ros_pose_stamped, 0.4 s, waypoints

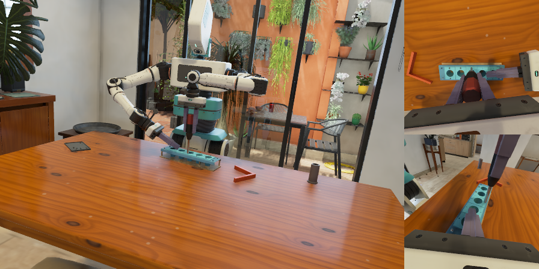R 364 28 65, -15 86 -49, 98 18 0, 0. L 398 104 172, -1 1 -100, 2 -100 -1, 34. Base. Camera 1725 634 500, -92 -32 -23, -35 93 10
right_pose: {position: {x: 0.3644, y: 0.0281, z: 0.0652}, orientation: {x: -0.554, y: -0.662, z: -0.324, w: 0.388}}
right_gripper: {position: 0.0000}
left_pose: {position: {x: 0.3979, y: 0.1042, z: 0.1721}, orientation: {x: -1.000, y: -0.012, z: 0.005, w: 0.004}}
left_gripper: {position: 0.0343}
base: {forward: 0.0000, left: 0.0000, turn_left: 0.000}

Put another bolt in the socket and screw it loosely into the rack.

right_pose: {position: {x: 0.3643, y: 0.0280, z: 0.0618}, orientation: {x: -0.556, y: -0.663, z: -0.321, w: 0.386}}
right_gripper: {position: 0.0029}
left_pose: {position: {x: 0.3981, y: 0.1042, z: 0.1793}, orientation: {x: -1.000, y: -0.012, z: 0.007, w: 0.002}}
left_gripper: {position: 0.0000}
